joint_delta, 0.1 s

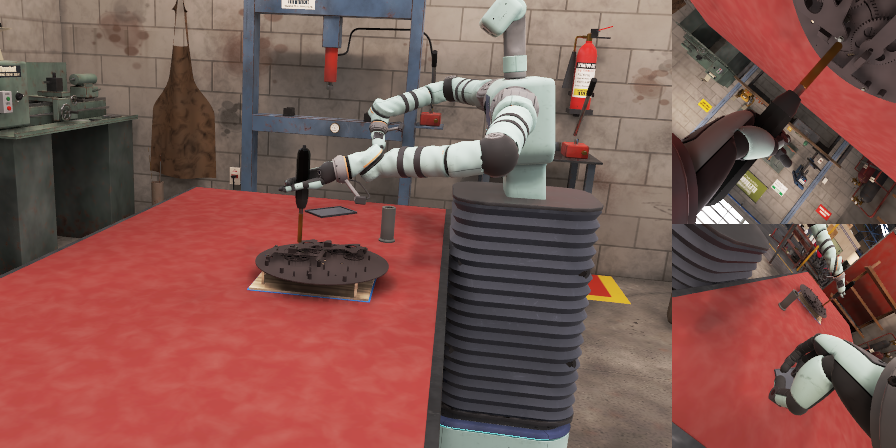R joints 66 84 -72 102 145 -66 -55, 440 -280 151, 0 0 -100, 0 100 0, 1, tips 15 29 90, 15 50 92, 6 37 62. L joints 14 77 -18 103 7 -39 -1, 564 526 213, 63 76 -13, -73 65 23, 0, tips 20 -58 97, 16 -61 105, 4 -33 102. Torso joints 241. Base. Camera 225 1936 501, 15 -96 -25, -98 -17 5

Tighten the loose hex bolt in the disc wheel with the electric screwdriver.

R499501500500501500499499t500500501i500499499m500500500 L500488497494489505499500t502484488i500513497m500503498 B500500500
